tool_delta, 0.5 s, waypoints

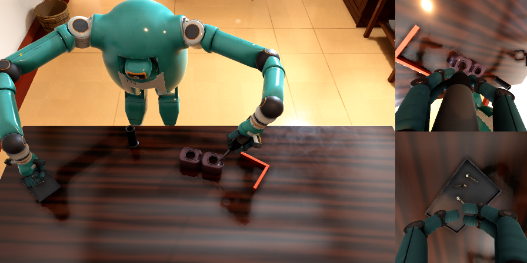R -616 1140 688, 1 100 0, 2 -1 100, 4, tips 0 -11 129, 12 10 131, -12 10 131. L 147 979 740, -41 91 4, -91 -40 -15, 24, tips 0 21 145, 12 -19 147, -12 -22 147. Base. Camera 1935, 1 77 64, 100 -1 0

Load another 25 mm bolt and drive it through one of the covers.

R501500503500501503501t500500500i500500500m500500500 L500501498500500500485t500482493i500513496m500516495 B500500500
